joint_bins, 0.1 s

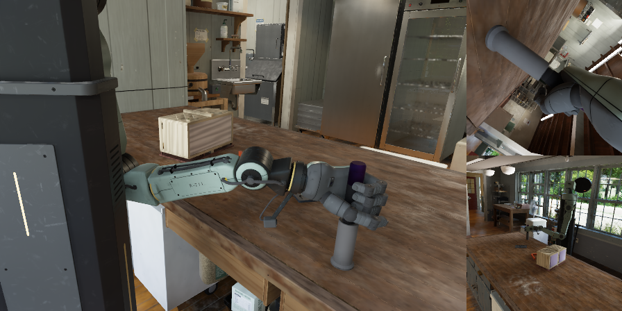R joints 108 3 105 12 -26 -102, -139 -612 149, -77 -63 -10, 64 -76 -9, 0, tips 43 73 125, 27 48 81, 7 47 80, -13 42 75. Torso joints 582. Base. Camera -622 -312 425, 95 -3 -32, -3 -100 2

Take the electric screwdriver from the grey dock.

128 128 130 127 126 129 0 128 130 127 128 128 127 128 128 128 128 128 128 128 128 128 128
